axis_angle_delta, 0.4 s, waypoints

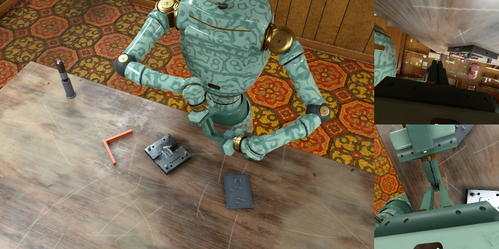R 428 90 101, 9 41 -91, 98 -21 0, 15. L 430 101 78, -19 -91 -36, 98 -20 0, 2. Base. Camera 1304 407 1279, -57 -27 -77, -41 91 -2

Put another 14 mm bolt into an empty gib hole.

right position: 0.1 0.0 0.0; gripper: 0.0
left position: 0.0 0.0 0.0; gripper: 0.0
base: 0.0 0.0 0.0
